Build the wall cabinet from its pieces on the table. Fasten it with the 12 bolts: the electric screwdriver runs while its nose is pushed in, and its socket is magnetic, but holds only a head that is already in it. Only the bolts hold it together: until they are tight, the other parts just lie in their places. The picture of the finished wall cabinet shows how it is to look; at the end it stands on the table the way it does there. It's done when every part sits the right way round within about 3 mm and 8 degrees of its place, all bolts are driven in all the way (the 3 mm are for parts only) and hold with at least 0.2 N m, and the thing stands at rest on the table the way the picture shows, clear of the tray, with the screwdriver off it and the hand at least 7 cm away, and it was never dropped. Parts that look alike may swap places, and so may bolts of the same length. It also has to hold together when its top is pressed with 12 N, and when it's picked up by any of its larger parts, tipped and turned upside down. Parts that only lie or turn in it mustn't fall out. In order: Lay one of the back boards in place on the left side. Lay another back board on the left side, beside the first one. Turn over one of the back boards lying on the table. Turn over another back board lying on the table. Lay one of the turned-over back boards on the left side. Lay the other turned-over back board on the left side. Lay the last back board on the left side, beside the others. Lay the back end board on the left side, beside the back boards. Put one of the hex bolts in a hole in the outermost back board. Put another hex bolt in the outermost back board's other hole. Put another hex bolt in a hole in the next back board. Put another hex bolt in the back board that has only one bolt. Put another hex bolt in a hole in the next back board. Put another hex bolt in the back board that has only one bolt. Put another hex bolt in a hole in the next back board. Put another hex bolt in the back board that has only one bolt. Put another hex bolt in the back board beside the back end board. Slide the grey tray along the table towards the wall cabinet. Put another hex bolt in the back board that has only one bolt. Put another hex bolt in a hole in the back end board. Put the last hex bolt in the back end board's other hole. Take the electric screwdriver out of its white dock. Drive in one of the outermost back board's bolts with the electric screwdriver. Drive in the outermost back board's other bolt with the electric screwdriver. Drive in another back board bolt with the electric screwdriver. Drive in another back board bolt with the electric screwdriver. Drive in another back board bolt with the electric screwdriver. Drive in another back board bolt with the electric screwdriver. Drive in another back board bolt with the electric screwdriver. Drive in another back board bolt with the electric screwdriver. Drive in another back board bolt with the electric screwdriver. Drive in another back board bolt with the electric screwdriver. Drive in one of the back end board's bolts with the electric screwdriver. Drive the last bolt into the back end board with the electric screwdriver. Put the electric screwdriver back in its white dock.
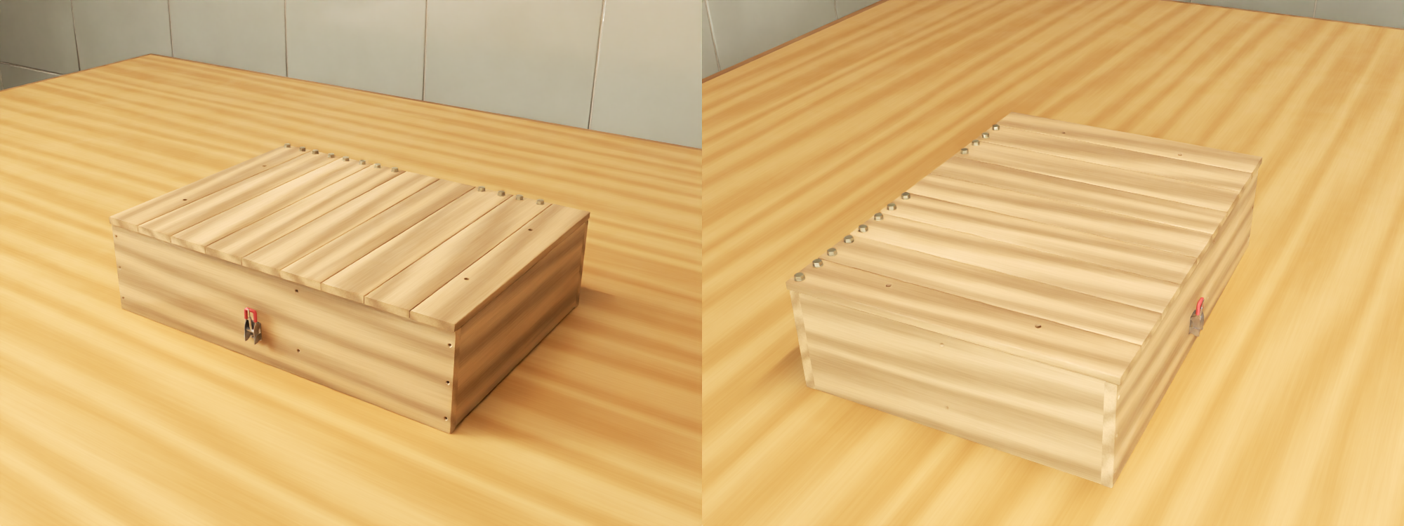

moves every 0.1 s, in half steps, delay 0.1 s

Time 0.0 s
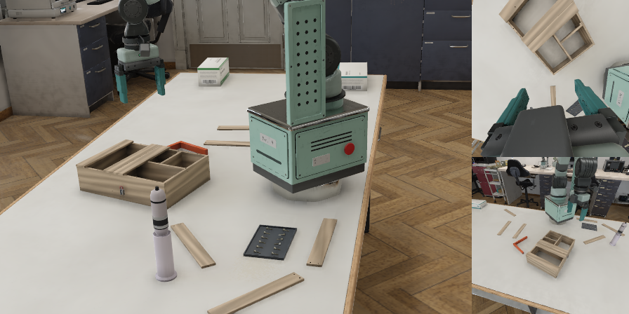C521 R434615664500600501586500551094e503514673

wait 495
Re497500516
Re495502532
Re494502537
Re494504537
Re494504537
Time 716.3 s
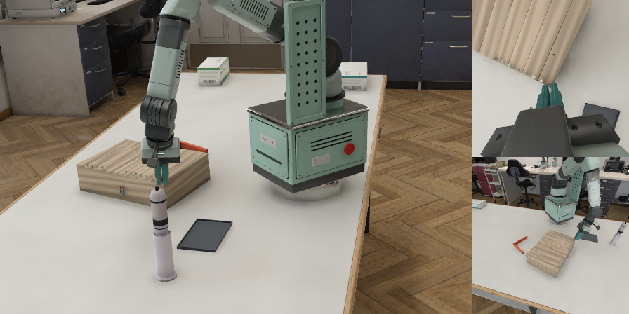C521 R442668650492594534600506507006e476541656

hold
hold
hold
hold
R500500500500500500515
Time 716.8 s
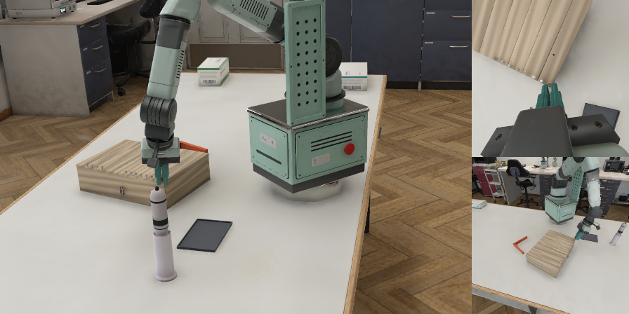C521 R442668650492594534600506507006e476541656

R500500500500500500504
hold
hold
hold
R500498500
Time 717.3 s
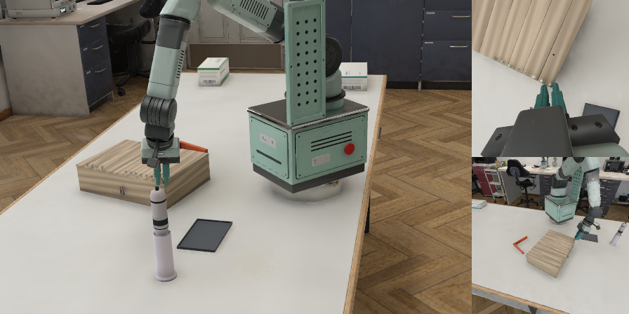C521 R442668650492594534600506507010e476541656

R500494500
R500488500
R500474500
R502456502
R501442496500498500540
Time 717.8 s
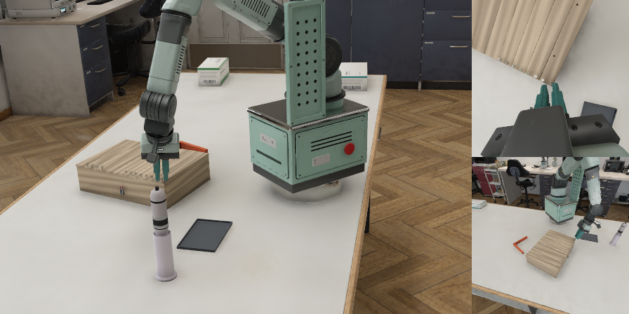C521 R442665650492594534600506507010e477539657

R499434482498492500540
R500434462496482497540
R504440442492472497535
R507450422491464494500
R509462406491456494500e510490500
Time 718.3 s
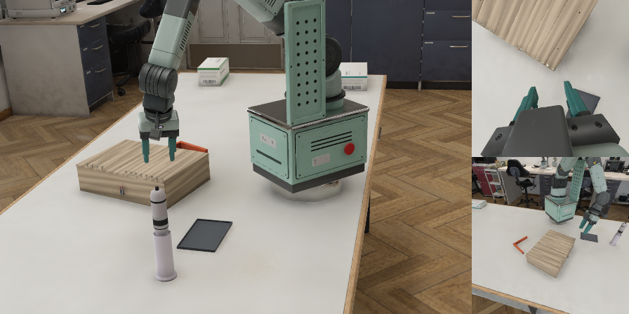C521 R443648640488595528597505523060e485529661

R510470402491454494500
R508472404489456492500
R507472408489456490500
R510472404491454490500
R511470396491452490500
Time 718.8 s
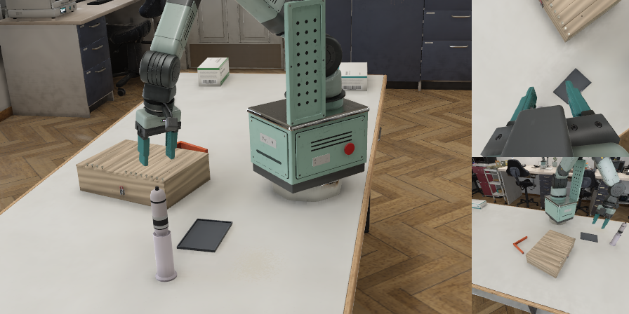C521 R445639615486598514580503560060e486529660

R510468390491452490500
R508468392492452489500
R509470394494452489500e472540471
R509472396496452487500
R508478404496456487500
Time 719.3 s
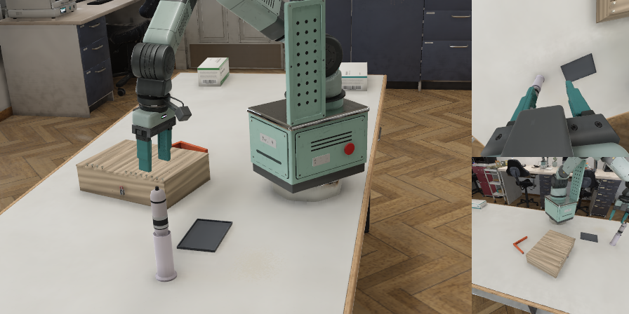C521 R448631586492600503546501589060e482536653

R510488414498462489500
R511504433497470493500
R507518455499478496500
R502526478
R502524490500496500500
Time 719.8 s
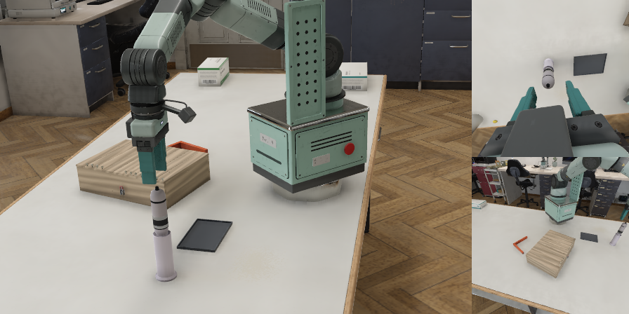C521 R450631568500600501519499598060e478548642

R501516496
hold
hold
R500500500
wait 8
R500504500500500498490
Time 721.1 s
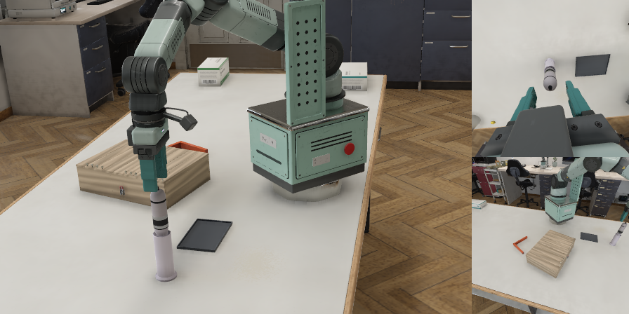C521 R450634568499600501519499598060e477550640

R500512498
R500526498500500500500
R503546496
R502562498
R502564500e485534493
